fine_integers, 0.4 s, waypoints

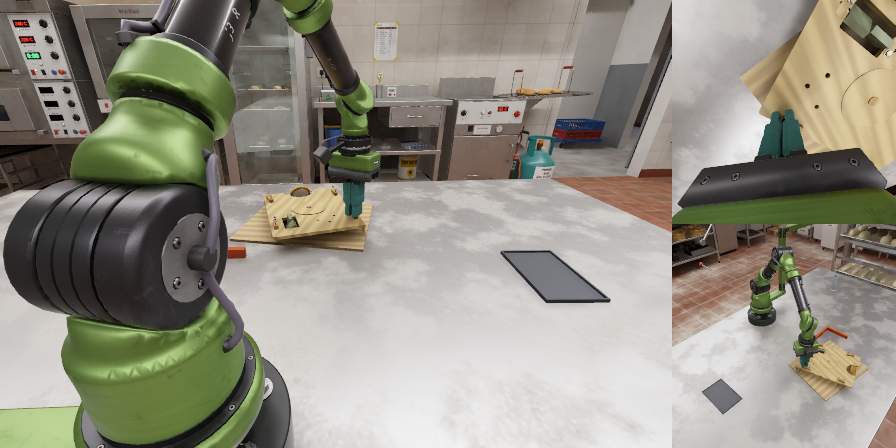R 441 -177 58, 0 0 -100, 57 82 0, 6. Camera -174 -122 314, 90 -2 -43, -3 -100 -1
44067,-17705,5818,-9381,-29959,46,621

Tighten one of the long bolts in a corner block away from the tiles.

44415,-17511,5716,-18194,-25574,26,625
